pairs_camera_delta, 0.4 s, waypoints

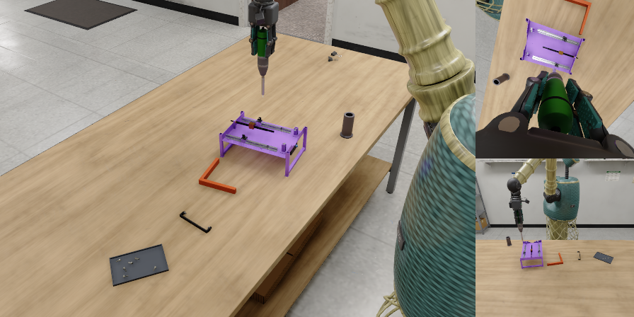R 82 -354 1409, 2 79 62, -89 -27 38, 35. Base. Camera 946, -3 -79 -61

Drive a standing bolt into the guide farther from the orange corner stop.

position x=-51 y=+36 z=+63 rotation rx=+0.2 ry=-0.1 rz=+0.2 grip=-35 | base forward=+0 left=+0 turn_left=+0.0
